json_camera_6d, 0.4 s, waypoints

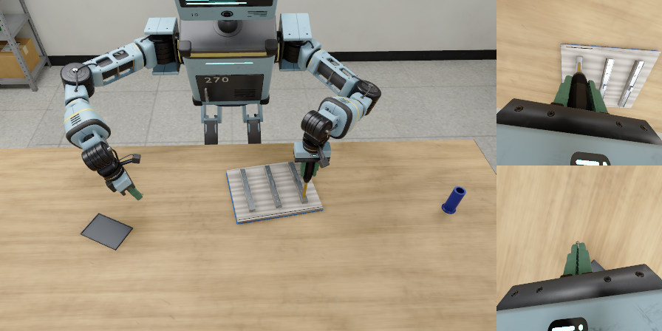R -374 101 1291, 37 62 69, 51 49 -71, 2. L 201 22 1277, 0 67 74, -100 2 -3, 29. Base. Camera 1871, 0 -68 -73
{"right": {"position": [-0.374, 0.101, 1.291], "rotation": [0.776, -0.616, 0.134, 0.509, 0.486, -0.711], "gripper": 0.002}, "left": {"position": [0.201, 0.022, 1.277], "rotation": [0.034, 0.738, -0.674, -0.999, 0.023, -0.025], "gripper": 0.029}, "base": [0.000, 0.000, 0.000]}

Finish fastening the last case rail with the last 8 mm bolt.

{"right": {"position": [-0.264, 0.087, 1.324], "rotation": [0.780, -0.535, -0.324, 0.150, 0.663, -0.734], "gripper": 0.000}, "left": {"position": [0.202, 0.024, 1.279], "rotation": [0.033, 0.739, -0.673, -0.999, 0.027, -0.020], "gripper": 0.000}, "base": [0.000, 0.000, 0.000]}
